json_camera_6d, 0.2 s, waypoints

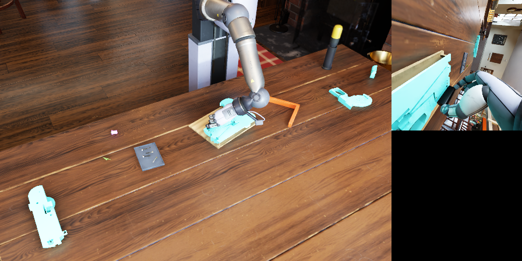R 62 -30 1280, -47 14 87, -75 45 -48, 27, tips 13 11 105, 13 64 105, 5 38 52, -9 36 47. Base. Camera 884, 1 -74 -67
{"arm": {"position": [0.062, -0.030, 1.280], "rotation": [0.461, 0.881, 0.105, -0.753, 0.451, -0.480], "gripper": 0.027, "thumb": [0.013, 0.011, 0.105], "index": [0.013, 0.064, 0.105], "middle": [0.005, 0.038, 0.052], "ring": [-0.009, 0.036, 0.047]}, "base": [0.000, 0.000, 0.000]}

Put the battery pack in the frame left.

{"arm": {"position": [0.063, -0.028, 1.281], "rotation": [0.460, 0.883, 0.096, -0.753, 0.445, -0.484], "gripper": 0.013, "thumb": [0.014, 0.022, 0.104], "index": [0.014, 0.054, 0.104], "middle": [0.005, 0.038, 0.052], "ring": [-0.009, 0.036, 0.047]}, "base": [0.000, 0.001, 0.000]}
